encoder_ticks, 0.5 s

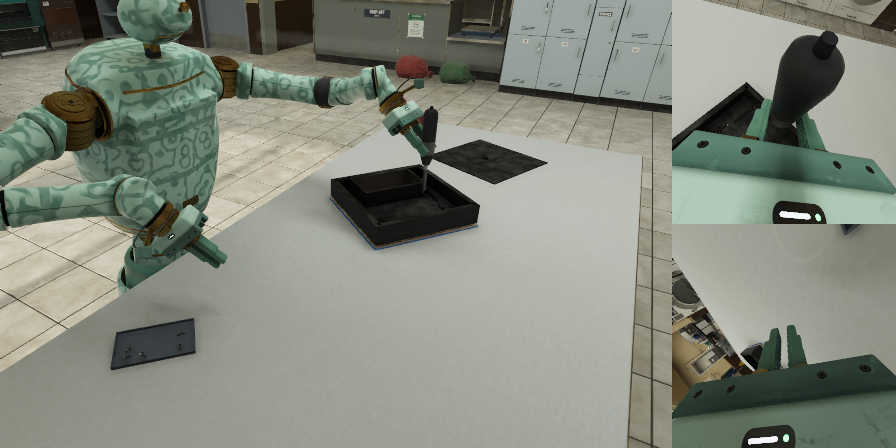R joints 73 78 -76 136 66 -52 -31, 479 -234 862, 56 39 -73, -71 -23 -67, 10. L joints 88 39 -59 84 72 -82 58, 742 258 993, 74 -6 -67, -8 -100 0, 35. Torso joints 221. Base. Camera 1088 -805 1407, -43 75 -50, 87 50 0
2876,2937,1179,3590,2796,1457,1697,10,3053,2497,1372,3003,2865,1120,2710,35,221,0,0,2048

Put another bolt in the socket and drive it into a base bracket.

2918,2958,1194,3436,3163,1343,1796,10,3069,2418,1399,2688,2842,1287,2465,26,222,0,0,2048
